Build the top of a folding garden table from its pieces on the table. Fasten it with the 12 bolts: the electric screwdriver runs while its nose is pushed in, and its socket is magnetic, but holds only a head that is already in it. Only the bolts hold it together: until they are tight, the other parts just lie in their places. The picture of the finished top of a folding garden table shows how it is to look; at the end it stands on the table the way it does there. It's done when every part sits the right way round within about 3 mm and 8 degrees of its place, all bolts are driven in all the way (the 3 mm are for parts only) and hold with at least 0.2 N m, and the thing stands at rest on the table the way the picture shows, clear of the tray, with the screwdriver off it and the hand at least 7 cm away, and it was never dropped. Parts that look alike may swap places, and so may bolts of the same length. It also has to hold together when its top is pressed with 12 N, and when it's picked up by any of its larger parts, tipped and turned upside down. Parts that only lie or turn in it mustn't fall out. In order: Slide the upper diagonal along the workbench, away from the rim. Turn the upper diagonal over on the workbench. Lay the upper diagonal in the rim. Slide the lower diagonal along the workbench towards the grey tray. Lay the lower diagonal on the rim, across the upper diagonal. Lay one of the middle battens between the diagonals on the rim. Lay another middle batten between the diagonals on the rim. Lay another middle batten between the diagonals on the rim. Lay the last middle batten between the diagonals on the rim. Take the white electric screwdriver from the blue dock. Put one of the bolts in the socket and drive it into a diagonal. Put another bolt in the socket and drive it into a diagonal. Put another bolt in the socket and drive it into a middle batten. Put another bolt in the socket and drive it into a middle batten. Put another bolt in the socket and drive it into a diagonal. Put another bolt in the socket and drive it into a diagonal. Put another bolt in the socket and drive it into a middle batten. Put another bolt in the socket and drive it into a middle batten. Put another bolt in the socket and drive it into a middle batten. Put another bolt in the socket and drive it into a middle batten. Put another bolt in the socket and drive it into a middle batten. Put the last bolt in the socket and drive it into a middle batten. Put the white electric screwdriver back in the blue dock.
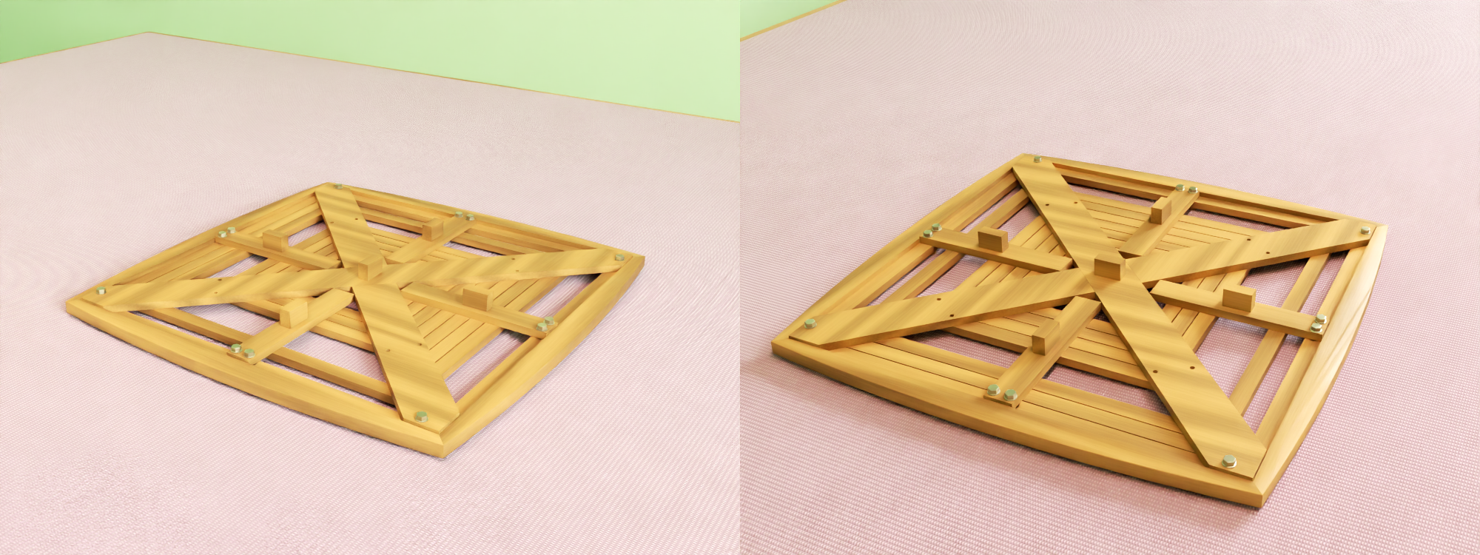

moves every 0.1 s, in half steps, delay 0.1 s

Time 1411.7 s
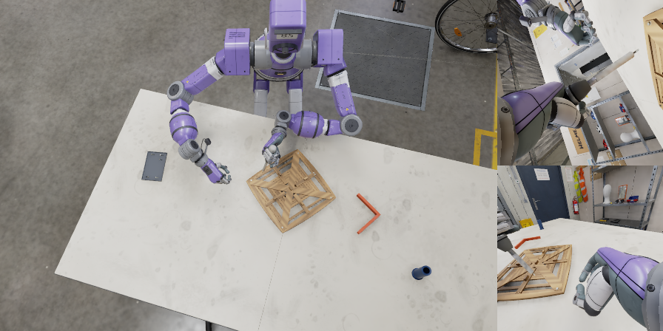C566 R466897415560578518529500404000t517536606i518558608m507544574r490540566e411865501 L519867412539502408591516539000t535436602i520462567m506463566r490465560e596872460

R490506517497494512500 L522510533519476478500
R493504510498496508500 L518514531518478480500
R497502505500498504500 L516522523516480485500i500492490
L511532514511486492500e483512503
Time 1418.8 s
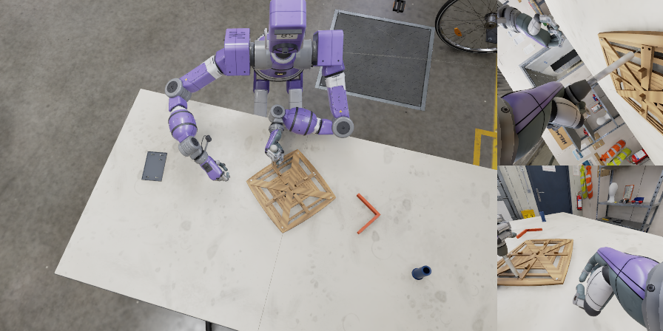C566 R464899418554582519532500405000t517536606i518558608m507544574r490540566e410863503 L525878419556506417583495556000t535436602i520462567m505463566r490465560e590877461

L500510496
L499510497
L500508500i501491492
L500506500
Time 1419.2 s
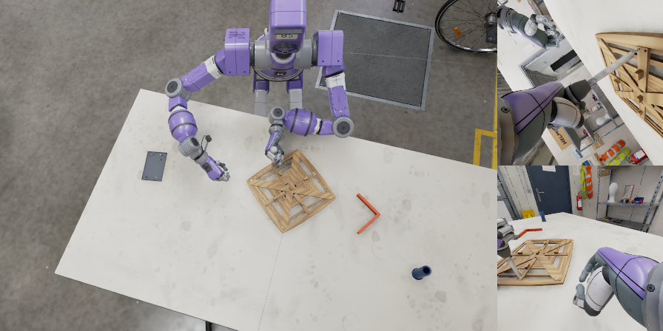C566 R464899418554582519532500405000t517536606i518558608m507544574r490540566e410863503 L525880418556506417583495556000t535436602i520462567m505463566r490465560e590877462

L502506501
L502506501
L502506501i501492491
L500504500
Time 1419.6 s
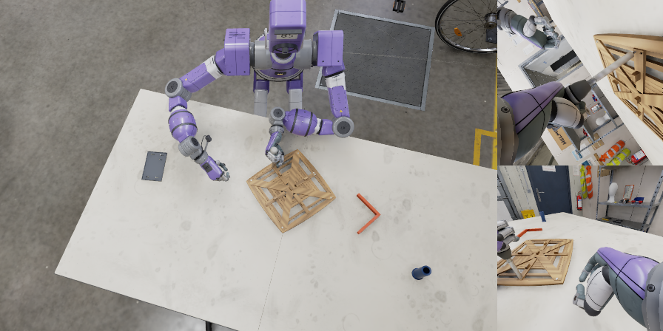C566 R464899418554582519532500405000t517536606i518558608m507544574r490540566e410863503 L525881418556506417583495556000t535436602i520461567m505462566r490465560e591878462

L500502500
hold
Lm501492494
L500500500
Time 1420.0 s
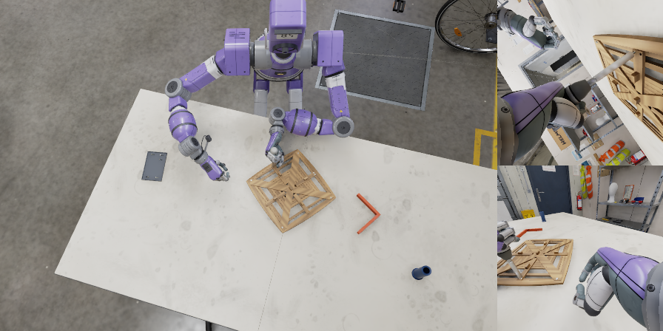C566 R464899418554582519532500405000t517536606i518558608m507544574r490540566e410863503 L525881418556507417583495556000t535436602i520462567m506463566r490465560e591878462

hold
Lm500492494r499493493
hold
hold
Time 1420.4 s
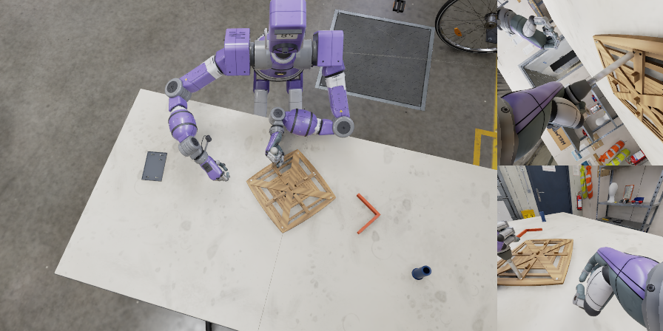C566 R464899418554582519532500405000t517536606i518558608m507544574r490540566e410863503 L525881418556507417583495556000t535436602i520462567m506463566r490465560e591878462

hold
hold
Lm499492494
hold
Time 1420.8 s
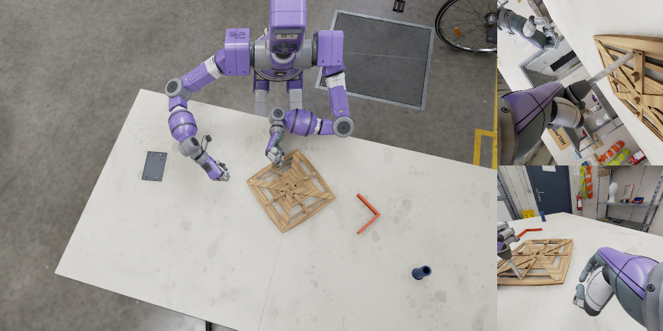C566 R464899418554582519532500405000t517536606i518558608m507544574r490540566e410863503 L525881418556507417583495556000t535436602i520462567m506463566r490465560e591878462

Li501492490
Lm500492495r500492493
hold
hold
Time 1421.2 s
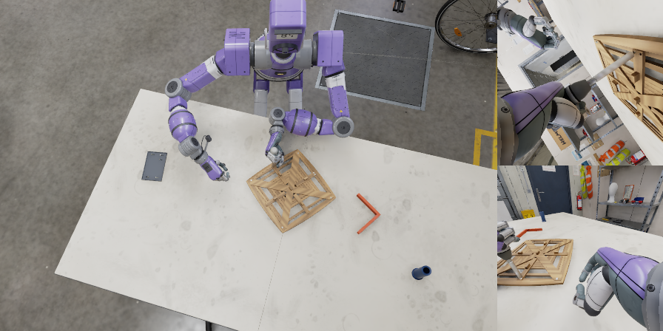C566 R464899418554582519532500405000t517536606i518558608m507544574r490540566e410863503 L525881418556507417583495556000t535436602i520462566m505463566r491465560e591878462

hold
hold
Lr499492494
hold
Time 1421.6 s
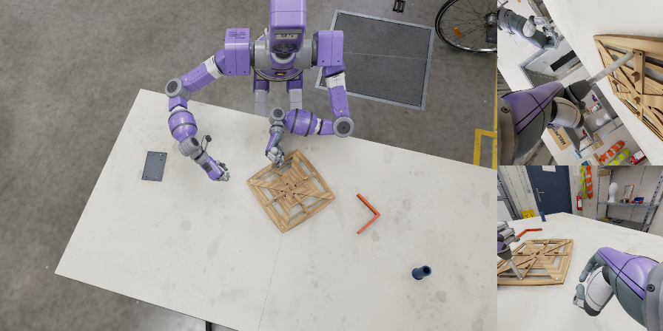C566 R464899418554582519532500405000t517536606i518558608m507544574r490540566e410863503 L525881418556507417583495556000t535436602i520462566m505463566r491465560e591878462

hold
hold
hold
hold
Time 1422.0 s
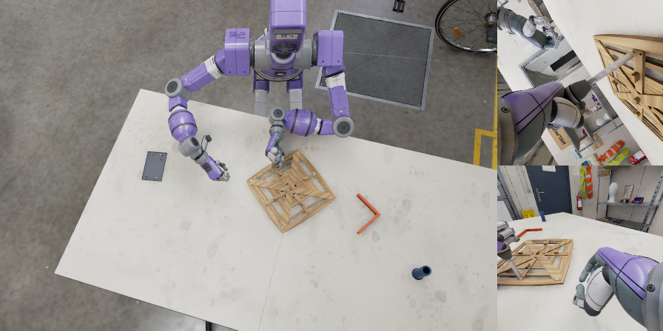C566 R464899418554582519532500405000t517536606i518558608m507544574r490540566e410863503 L525881418556507417583495556000t535436602i520462566m505463566r490465560e591878462

hold
Li500492491
hold
hold
